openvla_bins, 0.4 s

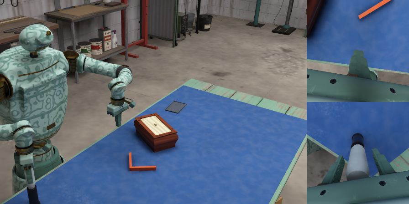R -505 301 1428, -1 89 45, 33 43 -84, 62. L -179 112 1784, -2 89 46, -61 35 -71, 0. Base. Camera 1087, 2 -89 -45

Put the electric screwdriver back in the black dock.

127 111 119 128 128 128 143 128 128 128 128 128 128 90 128 128 128
